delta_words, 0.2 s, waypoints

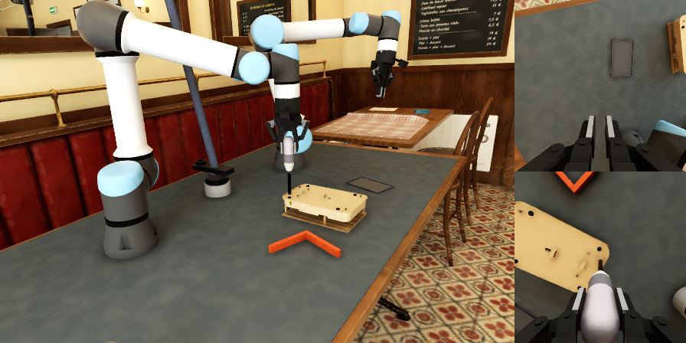R 81 273 1054, -1 100 0, -98 -1 19, 33. L 485 165 1425, -16 97 -20, -79 -25 -56, 11. Camera 1257, -2 32 95, 100 6 0

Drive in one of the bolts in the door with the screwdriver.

R down 5 tipaway 1 close 10 L right 0
